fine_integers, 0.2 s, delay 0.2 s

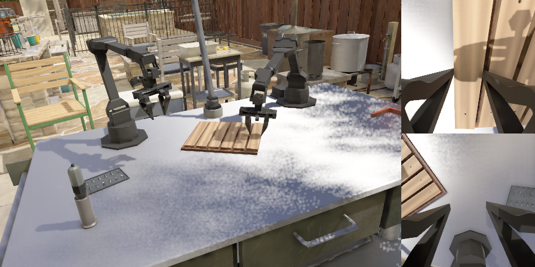R 330 -351 188, 7 3 -100, 42 -91 0, 54. L 357 45 30, -4 -7 -100, -59 -80 8, 41. Camera 1384 -551 574, -86 29 -41, 35 93 -8
33047,-35137,18776,-30476,-6754,-1246,5411,35719,4542,2986,29125,-9595,-284,4123

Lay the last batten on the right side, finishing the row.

33070,-35116,18789,-30461,-6743,-1261,5410,35742,4563,2899,29126,-9596,-289,5623
